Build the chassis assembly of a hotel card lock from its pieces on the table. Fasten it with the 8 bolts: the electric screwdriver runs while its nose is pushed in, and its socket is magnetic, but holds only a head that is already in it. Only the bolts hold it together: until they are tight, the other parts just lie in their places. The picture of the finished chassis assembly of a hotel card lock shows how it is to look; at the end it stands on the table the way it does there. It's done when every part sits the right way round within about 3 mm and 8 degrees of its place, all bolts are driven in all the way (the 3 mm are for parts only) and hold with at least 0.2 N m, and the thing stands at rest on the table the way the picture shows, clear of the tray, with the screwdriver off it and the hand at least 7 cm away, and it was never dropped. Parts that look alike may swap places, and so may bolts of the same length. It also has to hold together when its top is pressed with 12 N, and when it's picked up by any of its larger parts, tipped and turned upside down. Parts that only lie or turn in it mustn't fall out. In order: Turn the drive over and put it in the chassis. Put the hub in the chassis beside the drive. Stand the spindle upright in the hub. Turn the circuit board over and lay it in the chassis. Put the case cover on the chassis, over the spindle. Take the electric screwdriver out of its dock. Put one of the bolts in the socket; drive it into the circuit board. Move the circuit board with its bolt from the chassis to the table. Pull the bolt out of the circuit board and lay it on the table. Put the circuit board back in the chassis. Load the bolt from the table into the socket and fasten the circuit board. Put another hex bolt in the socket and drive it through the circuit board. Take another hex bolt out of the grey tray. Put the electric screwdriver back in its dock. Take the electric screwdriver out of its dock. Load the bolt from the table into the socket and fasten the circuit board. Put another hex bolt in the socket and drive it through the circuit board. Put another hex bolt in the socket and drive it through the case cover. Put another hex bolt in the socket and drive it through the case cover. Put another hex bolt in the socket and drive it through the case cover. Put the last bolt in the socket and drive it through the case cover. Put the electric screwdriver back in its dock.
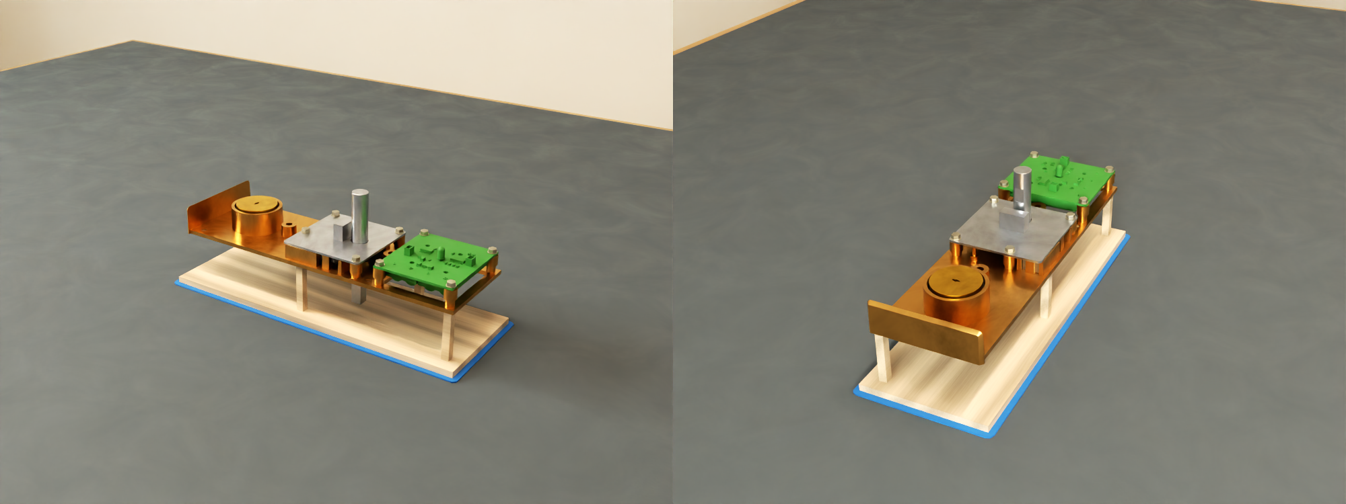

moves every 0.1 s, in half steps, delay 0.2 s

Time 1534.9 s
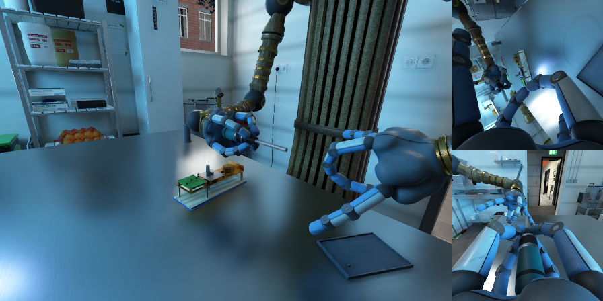C518 R515535383559501419442570459024t500479678i521501678m498523678r478499677e536522523 L557546354449547572572570505000t500509663i634500666m500491664r366500667e676482359

Rt503528481 L477486498530488486500
Rt503528481 L478486500530488486500
Rt503528481r537503473 L477484498532488486500
Rt503528481 L479484498532488486500
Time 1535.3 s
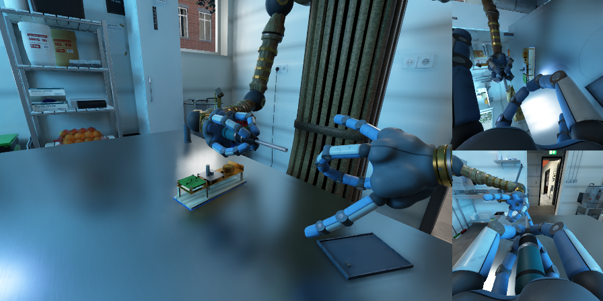C518 R515535383559501419442570459024t500479678i521501678m498523678r478499677e536522523 L551543354446535577577557528000t500509663i634500666m500491664r366500667e670484358

Rt503528481i460499470 L479486498532490486500
Rt503528481r537502473 L479486498532492486500
Rt503528481 L477486498532494486500
Rt503528481 L478486500532494486500e461502487
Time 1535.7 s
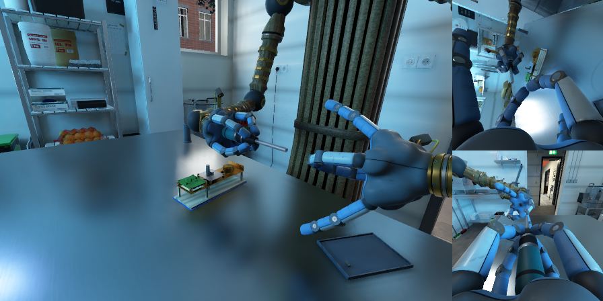C518 R515535383559501419442570459024t500479678i521501678m498523678r478499677e536522523 L546539352444522580580538546000t500509663i634500666m500491664r366500667e663486357

Rt503528481 L478486500534496485500
Rt503528481 L480484500532496486500
Rt503528481 L480486502528496486500
Rt503528481 L482486501524496487500
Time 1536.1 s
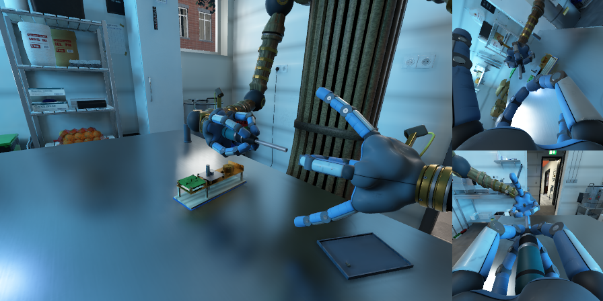C518 R515535383559501419442570459024t500479678i521501678m498523678r478499677e536522523 L541536351443508582582516555000t500509663i634500666m500491664r366500667e656487355

Rt503528481 L488490502519496492500e478518510
Rt503528481 L492494502511498496500e482522514
Rt503528481 L496496503506498497500
Rt503528481 L501496504502500500500
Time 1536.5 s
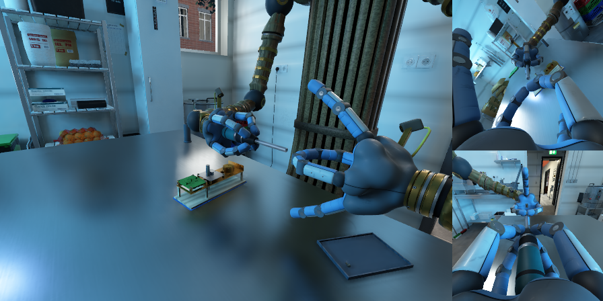C518 R515535383559501419442570459024t500479678i521501678m498523678r478499677e536522523 L538534351441500581581501559000t500509663i634500666m500491664r366500667e652490357

Rt503528481
Rt503528481
Rt503528481
Rt503528481
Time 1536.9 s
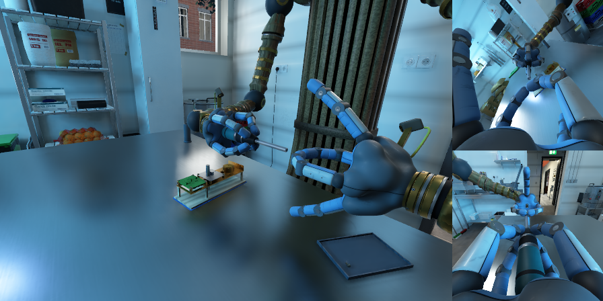C518 R515535383559501419442570459024t500479678i521501678m498523678r478499677e536523523 L538534351441500581581501559000t500509663i634500666m500491664r366500667e652491357

Rt503528481 Lm500503498
Rt503528481
Rt503528481
Rt503528481
Rt503528481
Rt503528481
Rt503528481
Rt503528481
Rt503528481
Rt503528481
Rt503528481
Rt503528481
Rt503528481
Rt503528481
Rt503528481
Rt503528481
Rt503528481
Rt503528481
Rt503528481
Rt503528481
Rt503528481
Rt503528481
Rt503528481
Rt503528481
Rt503528481
Rt503528481
Rt503528481
Rt503528481
Rt503528481
Rt503528481
Rt503528481
Rt503528482
Rt503528482
Rt503528481
Rt503528481
Rt503528482
Rt503528482
Rt503528482
Rt503528481
Rt503528481
Rt503528481 Lt500497498
Rt503528482
Rt503528482
Rt503528482
Rt503528481
Rt503528481
Rt503528481
Rt503528482
Rt503528482
Rt503528481
Rt503528481
Rt503528481
Rt503528482
Rt503528482 Lt500498498
Rt503528482 L497498507t500496496m500506495
Rt503528481 L491500518t500492493i497500502m500512491r503500502
Rt503528481 L485502527t500489490i492500505m500517486r507500504
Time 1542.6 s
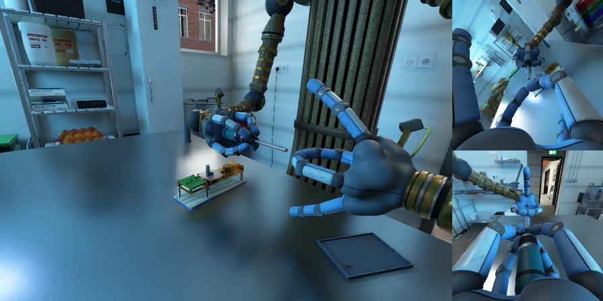C518 R515535383559501419442570459024t500479678i521501678m498523678r478499677e536523523 L538534351441500581581501559000t500509663i634500666m500491664r366500667e652491357

Rt503528481 L484502532t500489492i492500505r508500505
Rt503528482 L485500527t500490492i492500505r508500505
Rt503528482 L490500520i492500505r508500505
Rt503528481 L491500516i491500504r508500504
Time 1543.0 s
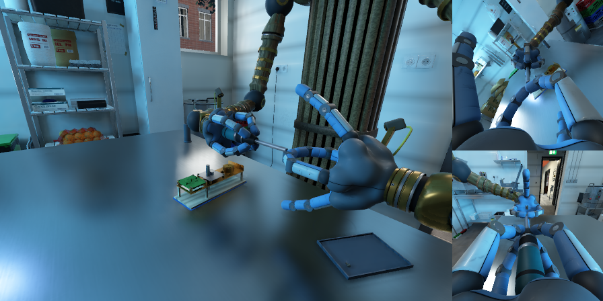C518 R515535383559501419442570459024t500479678i521501678m498523678r478499677e536523523 L534535357441500581581501559000t500508662i626500672m500491663r374500672e652493359

Rt503528481 L492498514i493500503
Rt503528481 L492498514i495500502r505500502
Rt503528481m502461471 L491498518e496498499
Rt503528481 L491498518r503500501
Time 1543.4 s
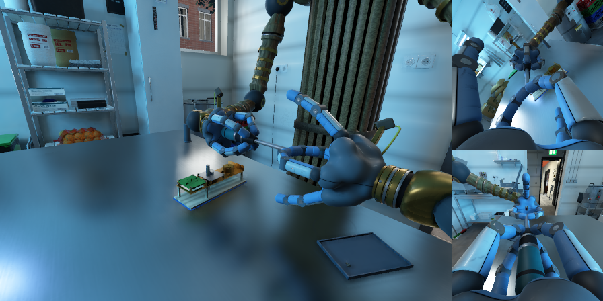C518 R515535383559501419442570458024t500479678i521501678m498523678r478499677e536523523 L533535359441500581581501559000t500507661i617500676m500492662r382500676e652494360

R504498499t503528481 L493496516t500491493i499500501
Rt503528481
Rt503528481 L498496511500500500500t500494496i501500500m501511492r498500500
Rt503528481i460500470 L501496504i503500498r496500498
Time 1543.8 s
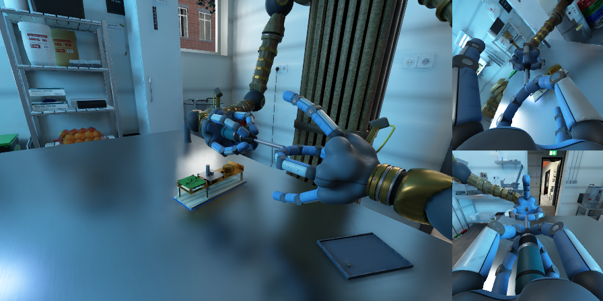C518 R514535384559500419443570458024t500479678i521501678m499523678r478499677e535522524 L532535360441500581581500559000t500506660i616500677m498494660r385500677e652494360

Rt503528481 L504496497i504500498r495500498
Rt503528481 L503494495i504500498m502509493
Rt503528481 Lt500494496m502510492
Rt503528481 Li501500500m502511491r501500500
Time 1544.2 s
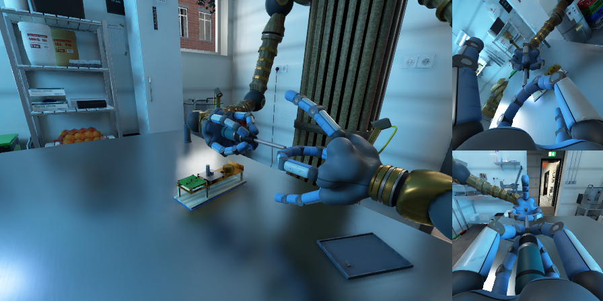C518 R515535383559500419443570458024t500479678i521501678m499523678r478499677e536522523 L533535359441500581581500559000t500506660i620500675m498495660r380500675e652494360

Rt503528481 L500496502t500493495i499500501m502512490r502500501
Rt503528481 Li497500501r502500501
Rt503528481 Lt500492494i497500501m502513489r503500501
Rt503528481r536502474 Li497500501r503500501
Rt503528481 Li498500501
Rt503528481
Rt503528481 Lr501500501
Rt503528481
Rt503528481 Li499500500
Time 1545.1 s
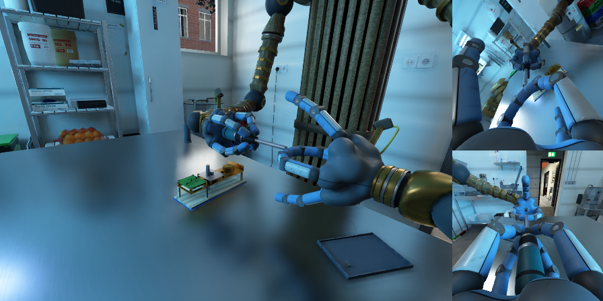C518 R515535383558499419443570458024t500479678i521501678m499523678r478499677e536523523 L533535359441500581581500559000t500505660i616500677m498495660r384500677e652494360

Rt503528481
Rt503528481
Rt503528481
Rt503528481r536501474
Rt503528481
Rt503528481
Rt503528481 Lt500493494i501500500r499500499
Rt503528481 Lt500498497i510500496m502507494r491500495
Rt503528481 Lt500506500i517500491m502496499r483500491
Rt503528481m501461471 Lt500511502i522500486m502489502r477500486
Rt503528481 Lt500510503i520500486m502488503r481500487
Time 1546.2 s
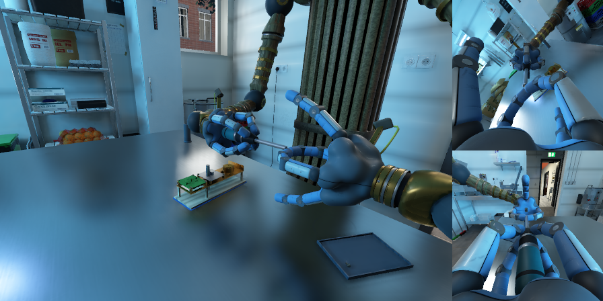C518 R515535383559499419443570458024t500479678i521501678m499523678r478499677e536522523 L533535359441500581581500559000t500507659i624500673m498495659r376500673e652494360

Rt503528481 Lt500508504i514500489m501491504r486500489
Rt503528481 Lt500503502i508500494m500496502
R498496502502500502500t503528481 Lt500500501
Rt503528481 Lt500499500
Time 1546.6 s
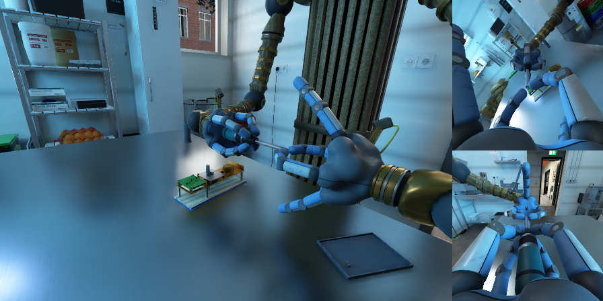C518 R515535383559501419442570458024t500479678i521502678m498523678r478499677e536522523 L533535359441500581581500559014t500518663i644500659m500484663r356500659e652494360

Rt503528481 L504498499r499500499
R501496504t503528481 L509498494
R499496506t503528481 L513498485
R496496509500500502500t503528481 L517500480496500501500t500496500m500504500
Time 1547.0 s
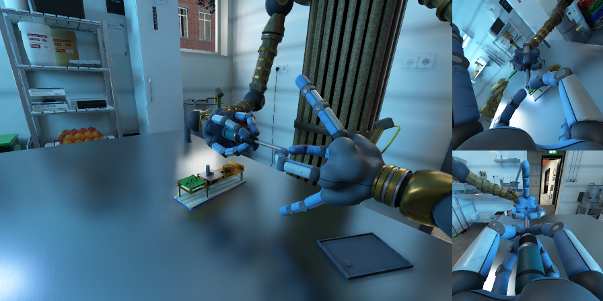C518 R515535383559501419442571459024t500479678i521502678m498523678r478499677e536522523 L534535358441500581581500559014t500517663i646500657m500483663r354500658e652493360

R490496512502498508500t503528481 L517500482489502504500t500494500m500505500
R487494515503496514500t503528481 L517502482483502509500m500506500e499484484
R485490515506494521500t503528481r536502474 L514504487478502512500t500494499m500506499
R482490514510494529500t503528481 L511504492472504514500t500495500m500506500
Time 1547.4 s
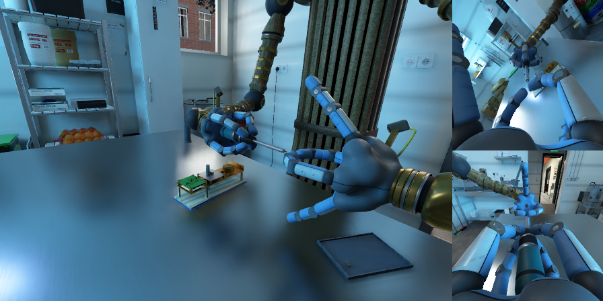C518 R513535385560505420439568459024t500479678i521502678m498523678r478499677e535522524 L537536353442503581581508558004t500512663i646500657m500488663r354500657e653491358

R482488510510492533500t503528481 L509506494466504515500t500499499m500501499
R483488507511490535500t503528481e452486503 L509506494467504517500t500495495i497500502m500509493r503500503
R483488507511492535500t503528481 L509506496467504517500t500488490i494500505m500519484r506500505
R483488509513492534500t503528481 L509508496467504517500t500486489i494500505m500521482r507500505
